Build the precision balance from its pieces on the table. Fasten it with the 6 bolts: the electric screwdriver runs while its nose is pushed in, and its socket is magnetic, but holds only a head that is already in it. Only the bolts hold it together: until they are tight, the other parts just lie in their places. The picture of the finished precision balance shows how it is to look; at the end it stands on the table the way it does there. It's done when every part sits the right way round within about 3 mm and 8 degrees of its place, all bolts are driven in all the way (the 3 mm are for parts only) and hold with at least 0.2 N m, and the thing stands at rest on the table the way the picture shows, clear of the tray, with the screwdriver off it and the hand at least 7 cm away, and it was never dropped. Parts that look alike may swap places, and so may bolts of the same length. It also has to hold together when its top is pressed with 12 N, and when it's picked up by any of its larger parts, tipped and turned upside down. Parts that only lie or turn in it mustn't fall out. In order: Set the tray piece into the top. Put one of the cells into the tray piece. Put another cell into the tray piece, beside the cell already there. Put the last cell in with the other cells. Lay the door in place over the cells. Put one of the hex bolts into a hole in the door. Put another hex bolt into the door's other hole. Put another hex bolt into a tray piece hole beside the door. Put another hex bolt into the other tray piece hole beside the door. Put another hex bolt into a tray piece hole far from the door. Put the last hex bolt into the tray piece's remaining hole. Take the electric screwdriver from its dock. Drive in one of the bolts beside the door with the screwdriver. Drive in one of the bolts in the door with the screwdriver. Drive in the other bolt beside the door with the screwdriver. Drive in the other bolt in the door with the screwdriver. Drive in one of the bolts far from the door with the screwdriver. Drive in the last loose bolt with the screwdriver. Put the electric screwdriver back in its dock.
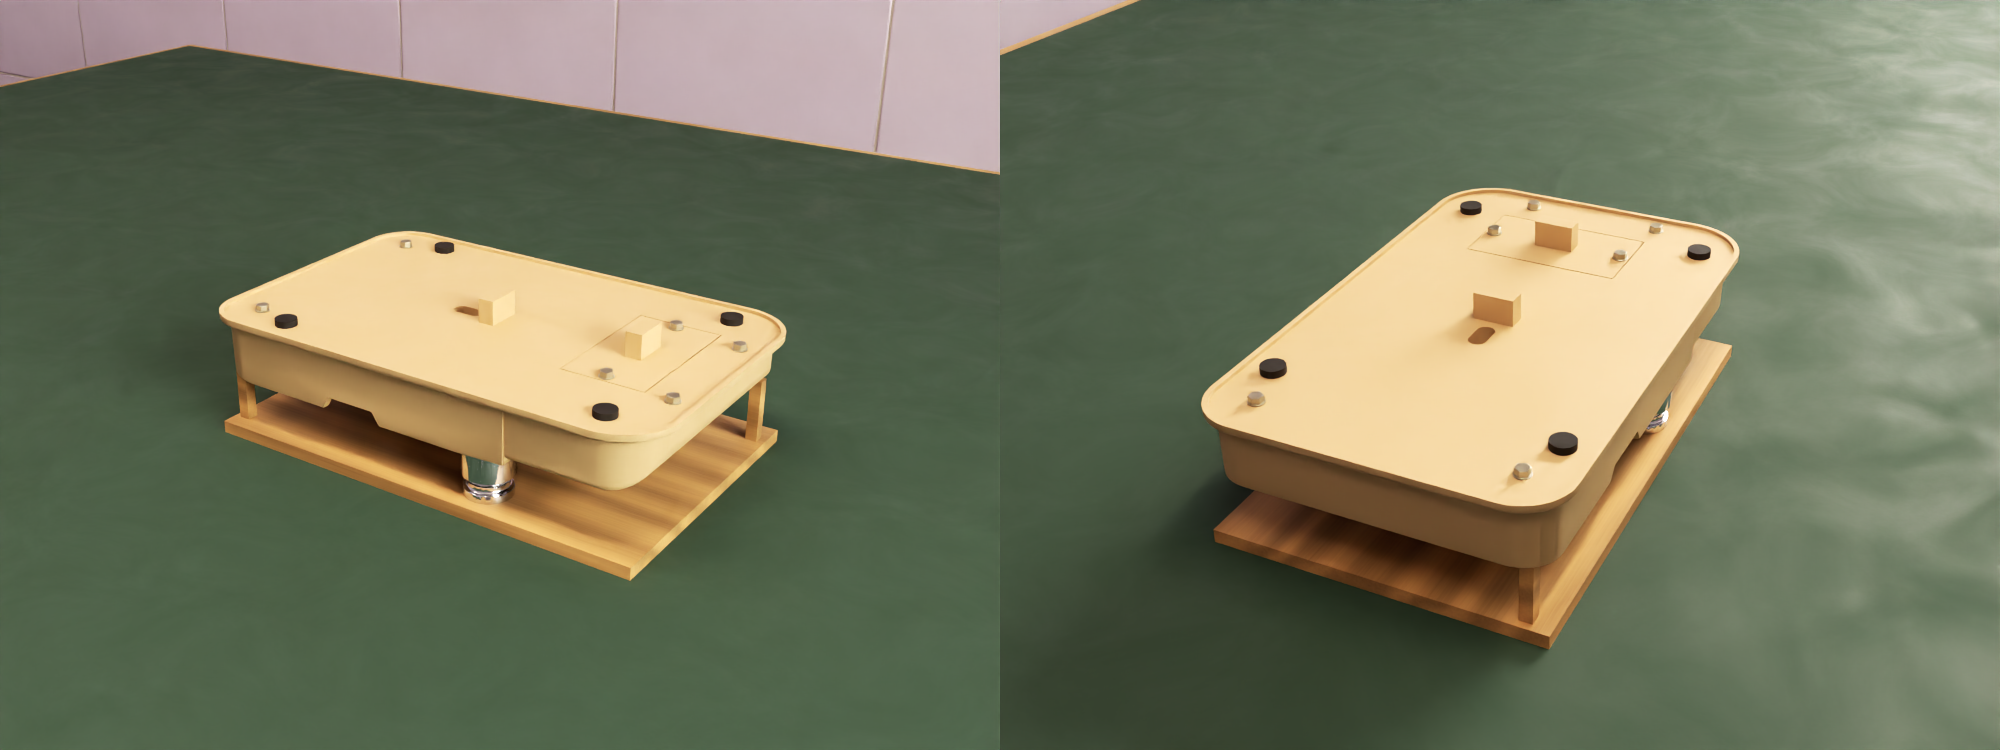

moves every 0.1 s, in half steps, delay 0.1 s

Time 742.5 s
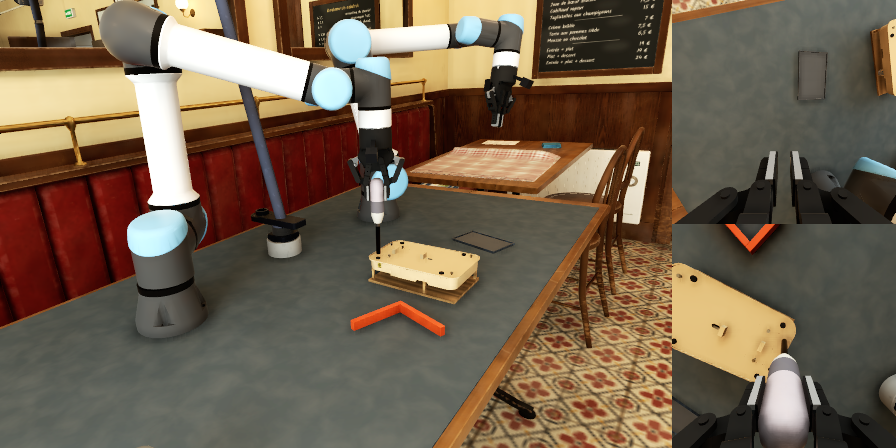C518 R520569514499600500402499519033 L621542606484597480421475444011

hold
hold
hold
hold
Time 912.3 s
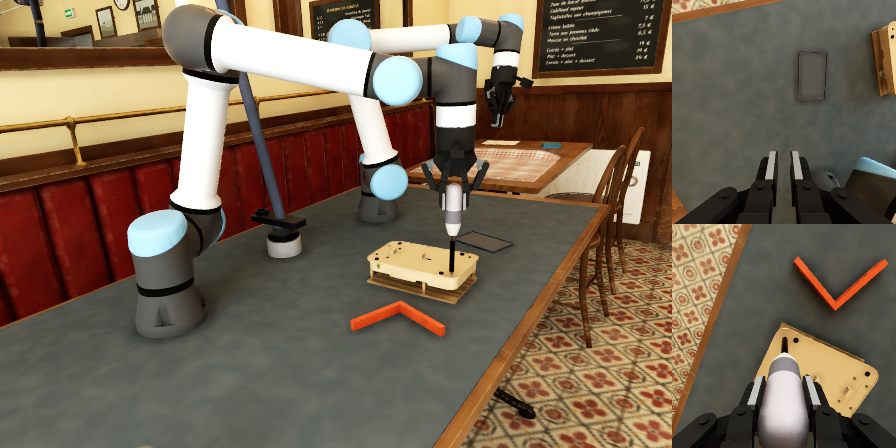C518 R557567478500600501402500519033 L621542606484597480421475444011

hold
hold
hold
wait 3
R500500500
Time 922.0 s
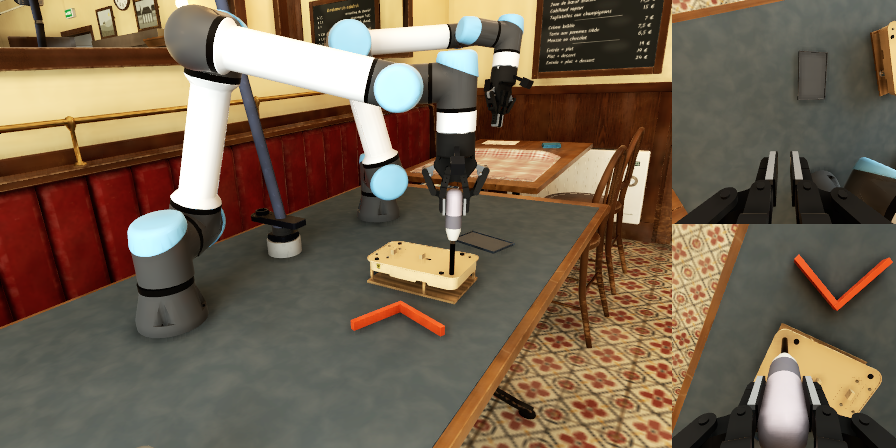C518 R557569478500600502402500519033 L621542606484597480421475444011

hold
hold
hold
hold
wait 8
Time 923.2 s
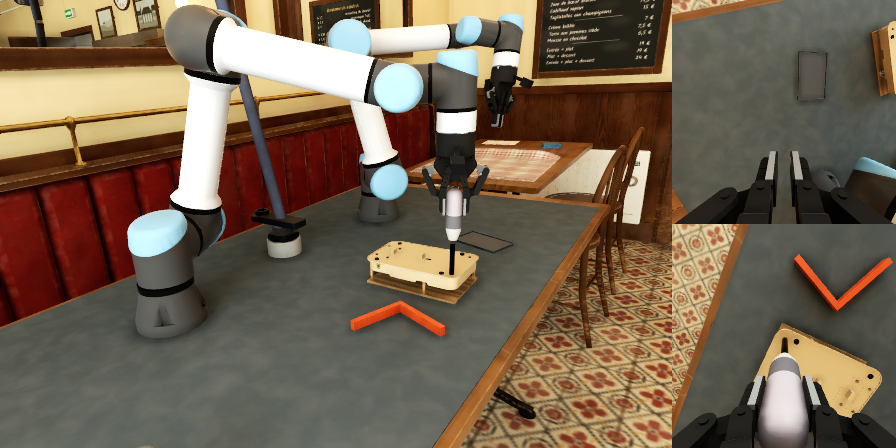C518 R557569478500600502402500519033 L621542606484597480421475444011

hold
hold
hold
hold
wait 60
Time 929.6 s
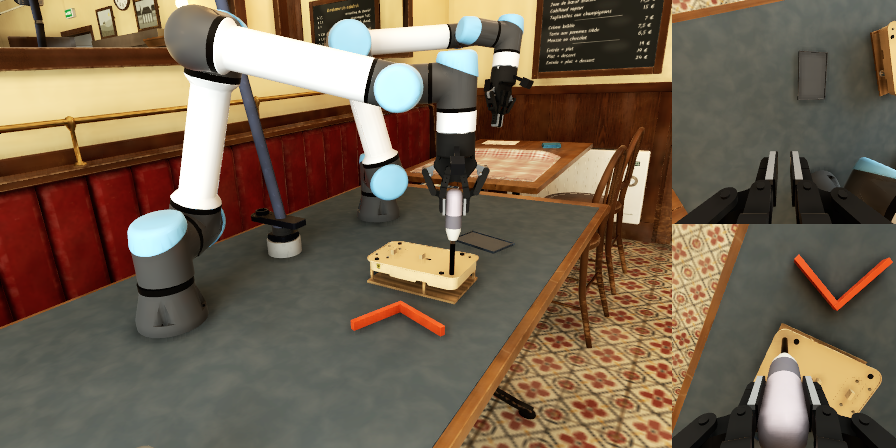C518 R557569478500600502402500519033 L621542606484597480421475444011

hold
hold
hold
hold
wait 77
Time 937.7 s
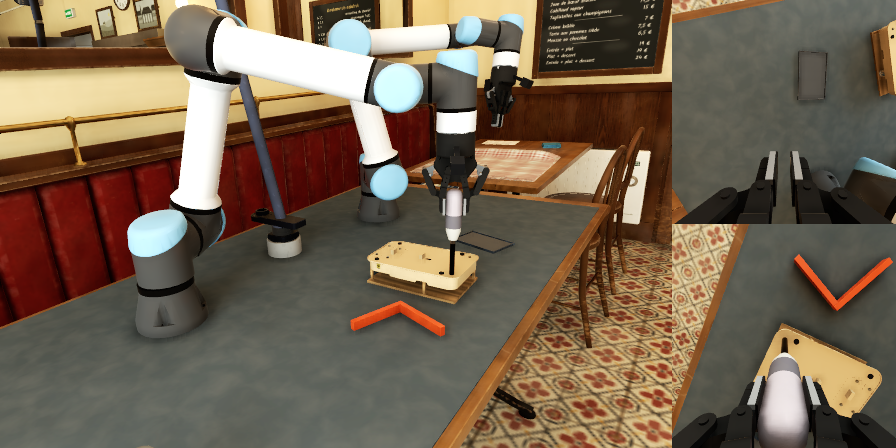C518 R557569478500600502402500519033 L621542606484597480421475444011

hold
hold
hold
hold
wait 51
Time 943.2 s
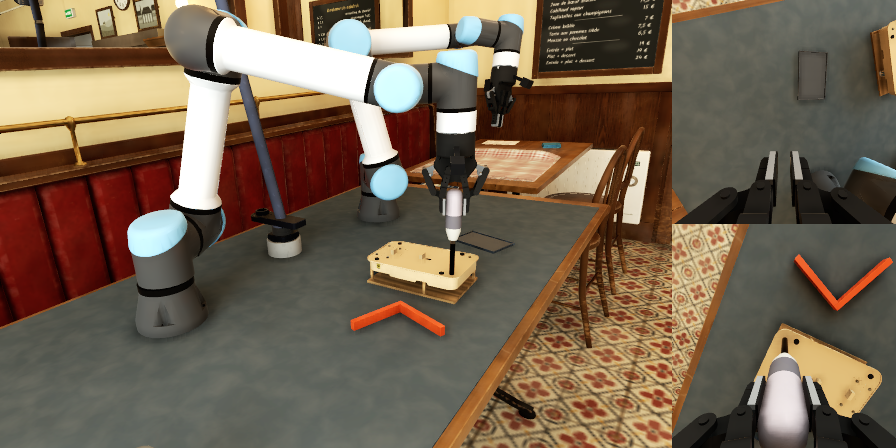C518 R557569478500600502402500519033 L621542606484597480421475444011

hold
hold
hold
hold
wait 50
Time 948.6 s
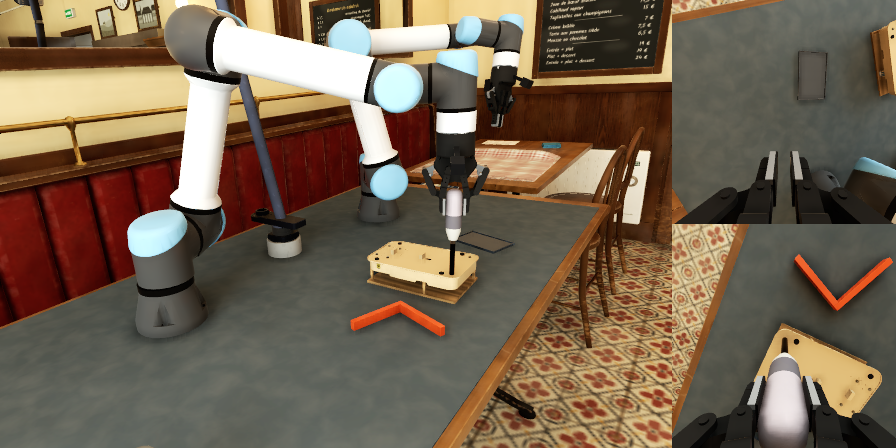C518 R557569478500600502402500519033 L621542606484597480421475444011

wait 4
R499510498
R495504494502500496500
R489500489505500494500
R484502482510500490500
R479506476513500487500
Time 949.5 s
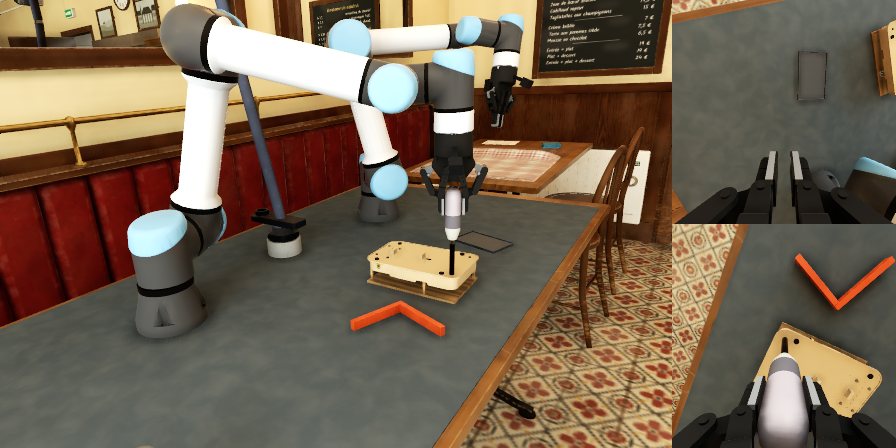C518 R556569477503600504402502519033 L621542606484597480421475444011

R474508472516500485500
R472510471516500485500
R474512472516500485500
R476512473516502485500
